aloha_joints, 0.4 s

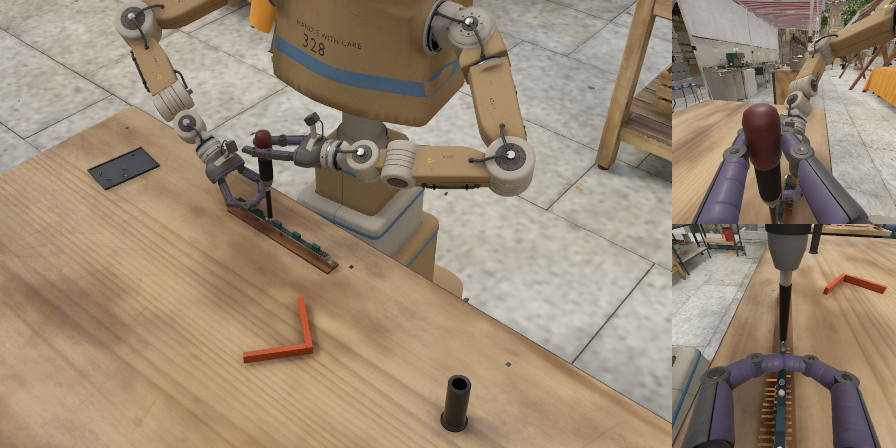R joints 75 40 -115 104 -4 7 151, 371 -39 56, 12 86 -50, 99 -14 0, 0, tips 0 -7 129, 0 4 130. L joints 57 44 -79 118 -9 7 151, 356 -20 231, 13 -99 -9, -99 -14 1, 13, tips 0 -8 150, 0 -38 157. Torso joints 454. Base. Camera 1352 844 1178, -61 -42 -67, -56 83 -1
[1.001, 0.762, -1.381, 2.057, -0.158, 0.118, 2.639, 0.10, 0.000, -0.008, 0.150, 0.000, -0.038, 0.157, 1.301, 0.701, -1.999, 1.809, -0.063, 0.124, 2.628, 0.00, 0.000, -0.007, 0.129, 0.000, 0.004, 0.130, 0.454, 0.000, 0.000, 0.000]

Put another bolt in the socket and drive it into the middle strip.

[1.008, 0.764, -1.403, 2.048, -0.141, 0.127, 2.632, 0.00, 0.008, -0.056, 0.111, -0.008, 0.025, 0.140, 1.302, 0.701, -1.999, 1.810, -0.064, 0.124, 2.628, 0.00, 0.000, -0.005, 0.128, 0.000, 0.000, 0.128, 0.454, 0.000, 0.000, 0.000]
